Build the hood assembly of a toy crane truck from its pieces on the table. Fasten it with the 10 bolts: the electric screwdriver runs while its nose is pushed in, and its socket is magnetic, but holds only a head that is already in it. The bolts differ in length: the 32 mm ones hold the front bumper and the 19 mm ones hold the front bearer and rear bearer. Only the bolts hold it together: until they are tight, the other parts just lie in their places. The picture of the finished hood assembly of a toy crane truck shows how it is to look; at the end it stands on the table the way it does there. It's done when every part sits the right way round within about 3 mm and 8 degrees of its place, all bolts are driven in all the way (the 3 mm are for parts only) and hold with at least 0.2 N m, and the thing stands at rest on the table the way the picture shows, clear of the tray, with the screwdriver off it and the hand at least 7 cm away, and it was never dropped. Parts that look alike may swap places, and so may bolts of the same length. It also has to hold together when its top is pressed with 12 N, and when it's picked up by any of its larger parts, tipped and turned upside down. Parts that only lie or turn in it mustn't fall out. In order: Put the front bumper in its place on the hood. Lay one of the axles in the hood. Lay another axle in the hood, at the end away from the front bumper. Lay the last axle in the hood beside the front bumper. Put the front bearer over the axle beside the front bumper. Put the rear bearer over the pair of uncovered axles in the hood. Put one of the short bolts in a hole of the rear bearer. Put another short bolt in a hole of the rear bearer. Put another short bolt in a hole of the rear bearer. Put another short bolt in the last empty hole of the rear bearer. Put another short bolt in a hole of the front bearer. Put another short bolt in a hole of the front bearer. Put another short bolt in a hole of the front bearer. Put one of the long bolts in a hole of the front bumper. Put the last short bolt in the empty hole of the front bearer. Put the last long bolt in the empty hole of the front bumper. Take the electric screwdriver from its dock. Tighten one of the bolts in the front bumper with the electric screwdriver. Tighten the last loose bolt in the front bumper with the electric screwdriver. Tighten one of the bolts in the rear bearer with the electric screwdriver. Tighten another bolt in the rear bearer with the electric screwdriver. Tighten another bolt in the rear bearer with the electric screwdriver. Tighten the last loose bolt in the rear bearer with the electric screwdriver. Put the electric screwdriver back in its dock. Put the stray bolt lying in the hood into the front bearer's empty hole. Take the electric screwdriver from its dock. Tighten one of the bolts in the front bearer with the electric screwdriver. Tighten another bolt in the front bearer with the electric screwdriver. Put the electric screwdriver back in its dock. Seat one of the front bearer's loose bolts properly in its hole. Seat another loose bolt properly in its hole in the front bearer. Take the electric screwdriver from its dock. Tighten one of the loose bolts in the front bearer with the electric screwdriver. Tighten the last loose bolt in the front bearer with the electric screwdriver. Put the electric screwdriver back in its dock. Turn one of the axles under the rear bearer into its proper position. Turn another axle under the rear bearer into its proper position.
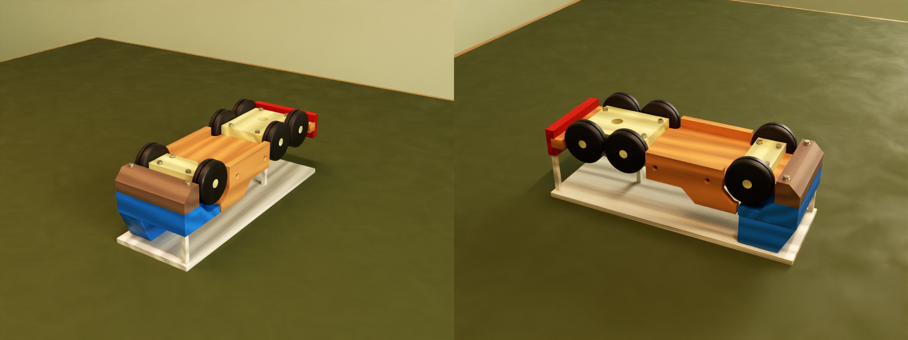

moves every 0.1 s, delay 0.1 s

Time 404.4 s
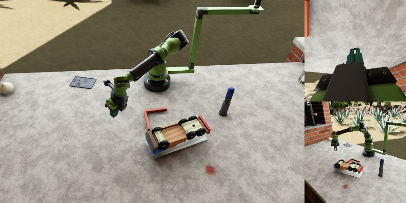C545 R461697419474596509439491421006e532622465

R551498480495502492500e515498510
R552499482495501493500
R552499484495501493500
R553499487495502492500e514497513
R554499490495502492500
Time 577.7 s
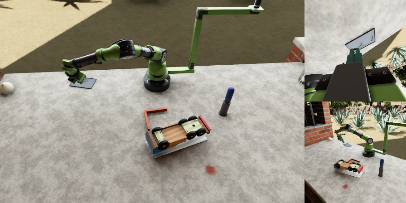C545 R400708491496589545414474544006e476631462

R532492457487518507500
R532492458489518506500e531489495
R533492458491518505500
R534493459492518505500
R535494461493517504500
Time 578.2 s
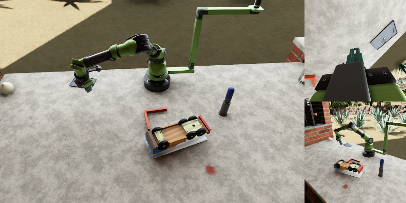C545 R418704469496596528438476574006e494625460

R535495462494517504500e533500493
R536496462495518504500
R537496463497518504500
R537495464498517504500
R538496465498517504500
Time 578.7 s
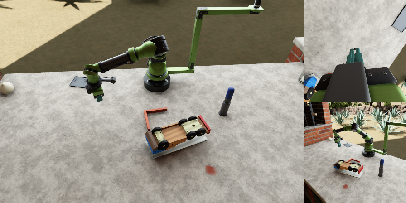C545 R438701448496598521467478592006e513626457

R540497466498518504500e534511495
R540497467498518504500
R540497467499518504500
R540497467500518504500
R541498468500518505500e528519497
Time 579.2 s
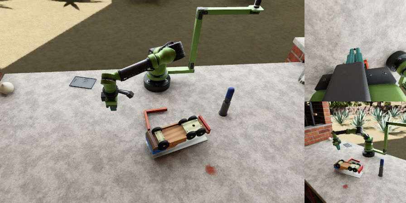C545 R459700430495598521501479598006e530633455

R542498470500518505500
R542498470501518505500
R542498470501519506500
R543498472501520507500
R543498473501520508500e518523498
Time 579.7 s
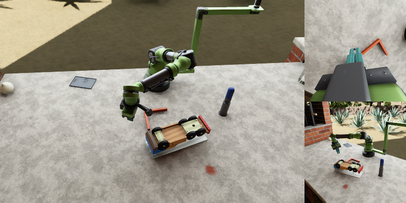C545 R482698414491597525537480591006e543643454

R544499474502521509500
R544499476501522510500
R542499478500523512500
R538499480500523513500
R528503485500520512500
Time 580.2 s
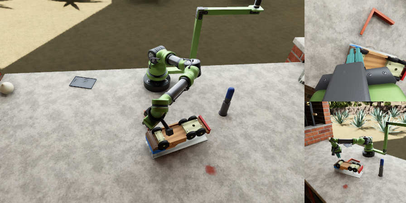C545 R504697402483593532573490568006e549654453

R515508492499515509500
R505511497499508505500
R502511499499503502500
R500508500
hold
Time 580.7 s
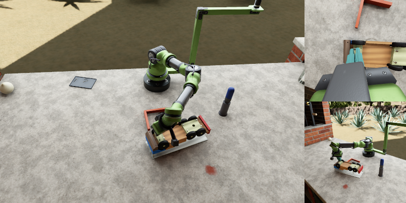C545 R509702399479592533583498556006e550660452

R499501500
hold
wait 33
R500500500500499500500
R500500500499498501500
R500500500498497501500
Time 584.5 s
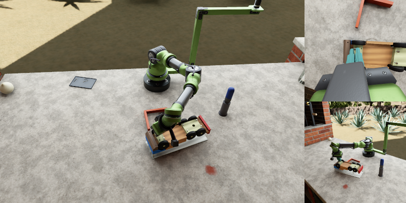C545 R508702400478592533582499558006e551660452

R500500500498496501500e506506503
hold
hold
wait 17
R500501500
R500503500
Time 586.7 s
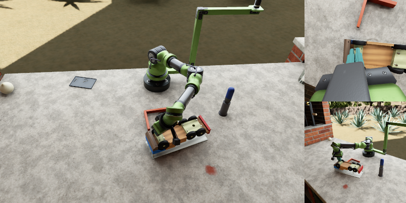C545 R508702399476592530580501560006e552662453

R500503500
hold
R500501500
R500502500
hold
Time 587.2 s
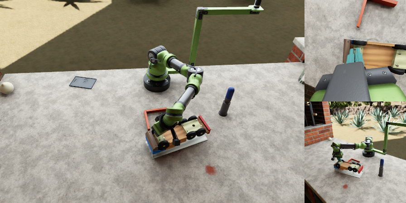C545 R508703399476592530580501560006e553663453

hold
R500500500
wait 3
Re498482503
hold
R501501499
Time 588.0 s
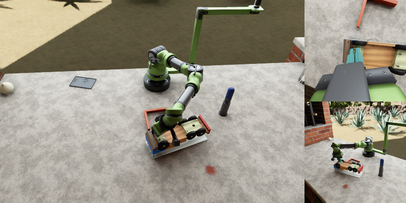C545 R508704400477592530580500560006e552660453

R500502500
hold
hold
hold
hold
Re499495501
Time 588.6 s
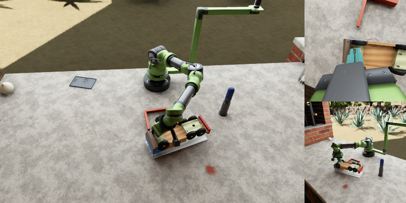C545 R508704399476592530580501560006e552659454

hold
R500501500
R500502500
R500502500
hold
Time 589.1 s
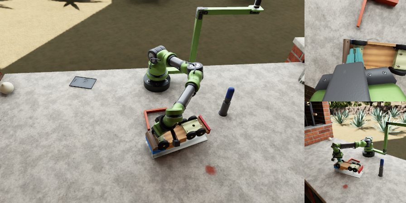C545 R508705399476592530580501560006e552658454

R500501500
hold
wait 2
Re498491501
hold
R500499500500500500514
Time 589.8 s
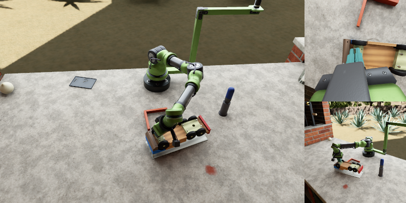C545 R508705399476592530580501560006e552656454

R500500500500500500504
hold
hold
hold
hold
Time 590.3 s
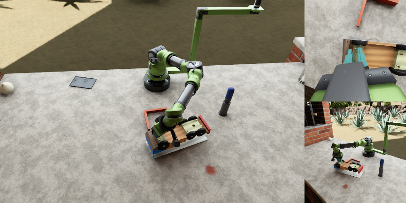C545 R508705399476592530580501560010e552656454

hold
hold
hold
hold
hold
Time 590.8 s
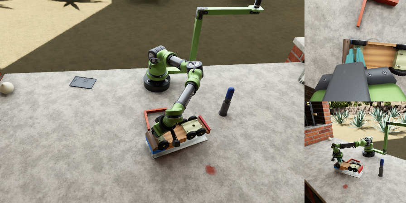C545 R508705399476592530580501560010e552656454

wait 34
R500497500
R501494499
R501491498
R501489498
R501490499
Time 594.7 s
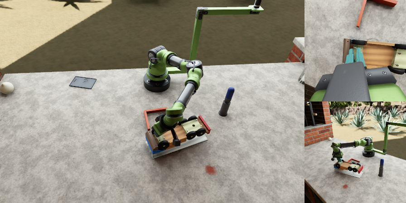C545 R509703399476592530580501560010e551654454

R501493499
hold
hold
hold
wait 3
Re499494502
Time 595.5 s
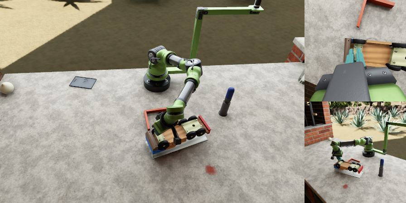C545 R509700399476592530580501560010e550653454

Re495485503
Re492479504
Re489478504
Re488478504
Re487480503
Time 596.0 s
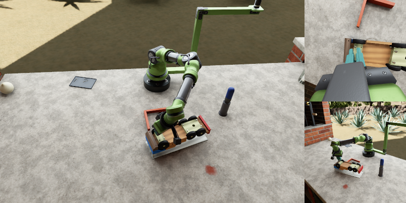C545 R509700399476592530580500560010e547645455

Re485481503
Re484482503
Re483484502
Re482485502
Re482487501
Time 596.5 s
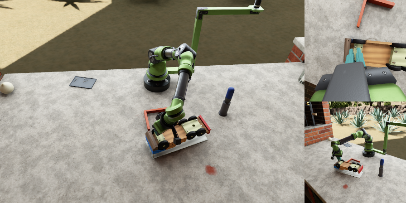C545 R509700399476592530580501560010e538635457

Re482488501
Re481490501
Re481491500
hold
hold
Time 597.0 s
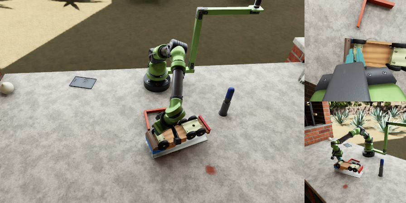C545 R509700399476592530580501560010e528629457

hold
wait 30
R498500501500498499500
R494500503500495497500
R487500507501493495500
R479501512501491494500
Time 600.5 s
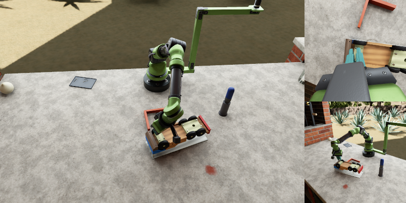C545 R507700400478593529577498564010e527628458

R470501517501489493500
R464500521501488492505
R460500523501488492500
R459500525501489493500
R458501526501489493500
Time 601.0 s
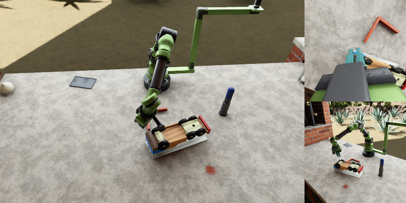C545 R489700410485595527561487578010e518619464

R458501527500489493505
R458501528500490494497
R459501529500490494500
R460502530500490494500
R461502530500490494500
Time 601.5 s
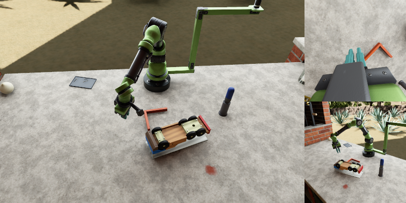C545 R467701425492597525543481588012e507612472

R461502531500490495500
R461502532500490495500
R462503533500490495500
R463503534499490494500
R463503534499490495500
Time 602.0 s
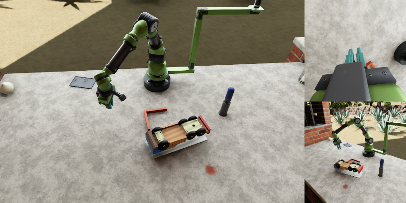C545 R444702444498597523521478595012e495609479

R464503535499491495500
R465504535499491495500
R465505536499490495500
R466505537499490495500
R467504538499490495500
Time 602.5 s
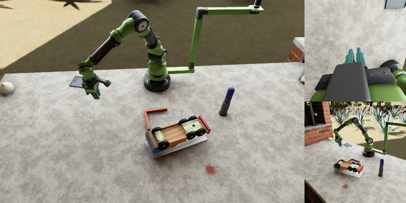C545 R427704461503598521504479598012e486610482

R468505538499490495500
R468506538498490495500
R469507539498490495500
R469507539498489495500e475513504
R470508539498489495500e476517498
